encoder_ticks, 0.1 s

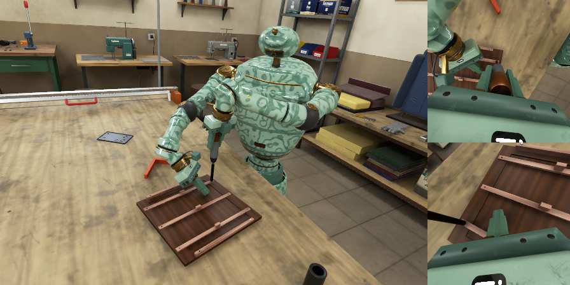R joints 82 14 -64 42 134 -95 123, 641 -53 22, -16 69 -70, 97 22 0, 0. L joints 102 -2 -71 62 129 -121 -10, 560 -71 176, -9 -19 -98, -90 44 0, 30. Torso joints 199. Base. Camera 1309 275 598, -81 -38 -45, -46 89 8
2977,2203,1321,2521,3572,970,3449,0,3208,2023,1241,2756,3520,668,1933,30,199,0,0,2048

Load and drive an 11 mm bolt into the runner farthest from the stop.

2977,2202,1320,2521,3571,971,3449,0,3218,2023,1241,2754,3534,661,1939,0,198,0,0,2048
